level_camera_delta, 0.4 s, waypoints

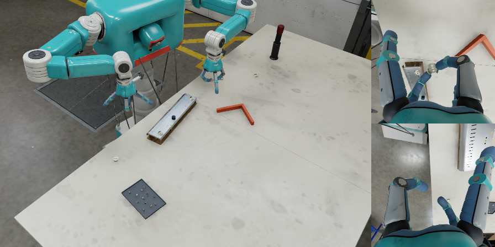R -234 953 1078, 0 100 0, 8 0 -100, 30, tips 0 -22 111, 95 0 110, 0 22 111, -96 0 108. L 125 972 1275, 0 100 0, 98 0 20, 18, tips 0 16 111, 83 0 118, 0 -15 111, -83 0 118. Base. Camera 1091, 0 70 71, 100 0 0

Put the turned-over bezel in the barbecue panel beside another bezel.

R500499500500500500499t500500500i501500499m500500500r500500500 L430540460500514500486t500498498i500500500m500505497r500500500 B500500500
